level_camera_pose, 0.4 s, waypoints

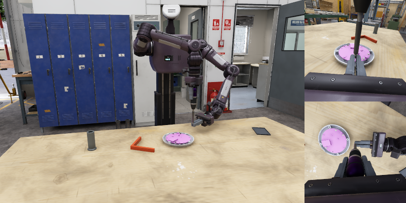R 237 270 1192, 1 100 -1, 76 0 65, 34. L 245 441 1198, -80 16 -58, -59 0 81, 3. Base. Camera 1273, 0 24 97, 100 2 0
R559567548501600499576500565034 L561610549420516442441500581003 B500500500

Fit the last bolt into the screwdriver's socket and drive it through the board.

R559569548501600499576500565000 L561610549420516442441500581000
